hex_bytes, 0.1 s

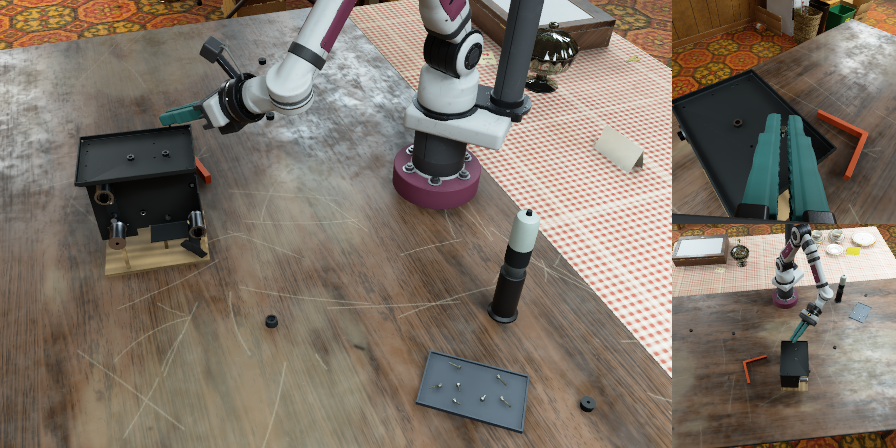R -251 544 870, -80 44 41, 46 2 89, 6. Camera 795, 1 66 75, 100 -1 0

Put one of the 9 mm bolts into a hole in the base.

7D17FD8AD80D8457DDFFB
